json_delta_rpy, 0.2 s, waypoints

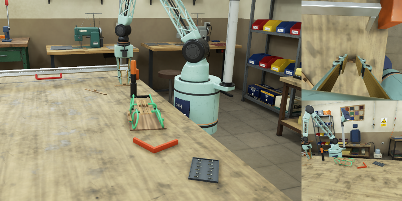R 237 -454 38, 0 1 -100, -87 49 1, 37. Base. Camera 1497 1235 547, -64 -71 -30, -75 66 1

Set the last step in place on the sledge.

{"arm": {"position": {"x": 3.6, "y": 5.1, "z": 7.5}, "rotation": {"roll": 0.0, "pitch": 0.1, "yaw": 0.0}, "grip": 0.18}}
